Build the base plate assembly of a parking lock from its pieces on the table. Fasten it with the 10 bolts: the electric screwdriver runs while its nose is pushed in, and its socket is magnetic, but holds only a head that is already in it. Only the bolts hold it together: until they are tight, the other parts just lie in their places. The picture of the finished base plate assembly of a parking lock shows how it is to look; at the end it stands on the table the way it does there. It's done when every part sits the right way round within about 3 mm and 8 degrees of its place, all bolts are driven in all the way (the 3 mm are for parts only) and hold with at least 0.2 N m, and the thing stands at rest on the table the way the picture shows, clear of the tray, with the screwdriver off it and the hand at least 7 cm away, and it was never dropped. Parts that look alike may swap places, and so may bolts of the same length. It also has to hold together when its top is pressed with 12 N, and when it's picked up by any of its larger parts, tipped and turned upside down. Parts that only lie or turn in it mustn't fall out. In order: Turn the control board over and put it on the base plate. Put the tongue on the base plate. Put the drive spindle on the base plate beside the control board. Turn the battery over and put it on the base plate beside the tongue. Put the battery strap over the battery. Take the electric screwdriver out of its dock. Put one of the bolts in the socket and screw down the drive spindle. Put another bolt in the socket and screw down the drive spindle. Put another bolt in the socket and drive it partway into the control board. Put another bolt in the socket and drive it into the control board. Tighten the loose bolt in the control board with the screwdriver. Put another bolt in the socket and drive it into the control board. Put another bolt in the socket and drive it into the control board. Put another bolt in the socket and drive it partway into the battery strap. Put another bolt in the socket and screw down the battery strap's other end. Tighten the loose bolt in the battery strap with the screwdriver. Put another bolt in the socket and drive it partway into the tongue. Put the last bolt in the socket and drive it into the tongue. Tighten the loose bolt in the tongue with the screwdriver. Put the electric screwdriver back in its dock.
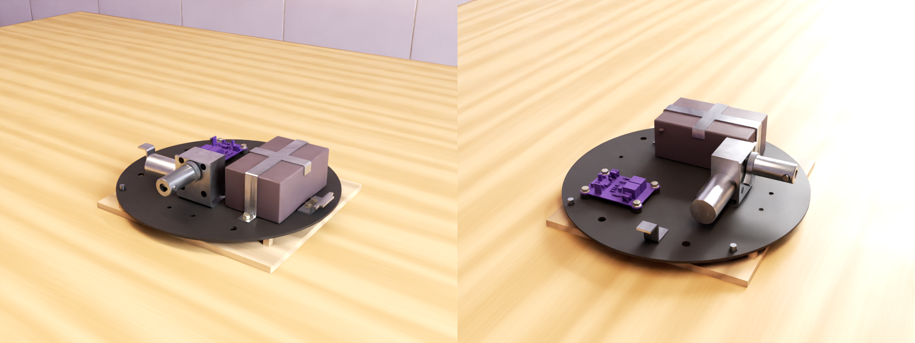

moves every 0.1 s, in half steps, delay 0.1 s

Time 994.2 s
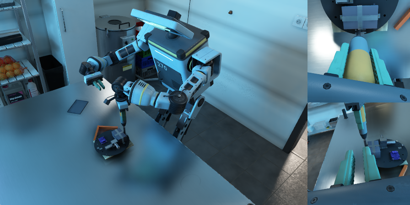C536 R433710564563519425423500436016e435713672 L470726516505600498466504594034e542682499

hold
hold
hold
hold
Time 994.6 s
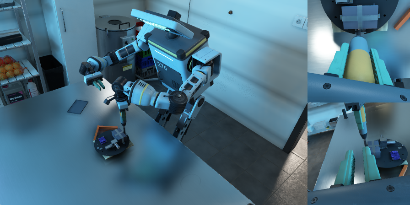C536 R433710564563519425423500436016e435713672 L470726516505600498466504594034e542682499

hold
hold
hold
hold
